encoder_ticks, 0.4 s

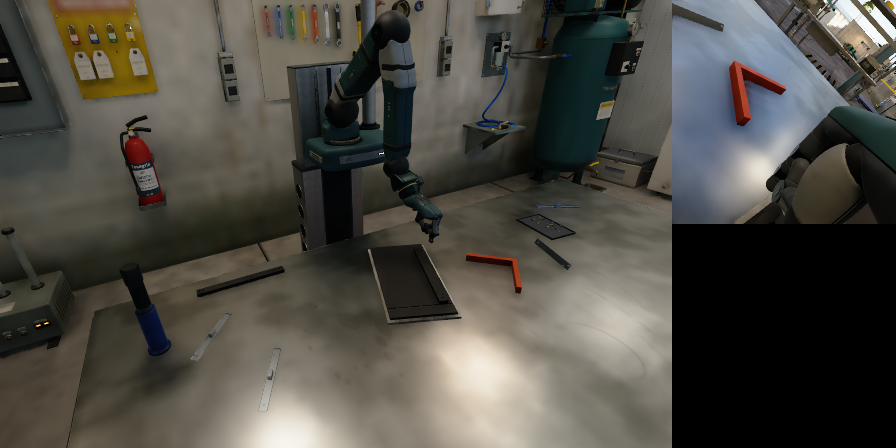R joints -7 42 139 -46 0, 483 69 52, 14 1 -99, 98 13 14, 0, tips 21 44 80, 18 48 125, 6 44 74. Torso joints 645. Base. Camera 1212 -543 600, -81 35 -47, 42 91 -5
1965,2521,3632,1525,2043,0,21,44,80,18,48,125,6,44,74,645,0,0,2048

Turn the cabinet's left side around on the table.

1947,2583,3622,1474,2046,0,21,44,81,17,48,125,6,44,74,645,0,0,2048
